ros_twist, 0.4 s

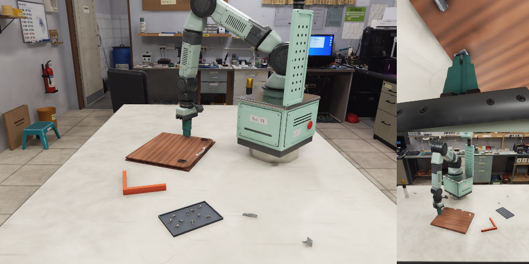R 358 148 34, 1 0 -100, -11 99 0, 3. Camera -596 1012 487, 67 -66 -33, -70 -72 1

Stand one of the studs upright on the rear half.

twist: {linear: {x: 0.001, y: 0.001, z: 0.000}, angular: {x: 0.00, y: -0.01, z: 0.00}}
gripper: {position: 0.013}
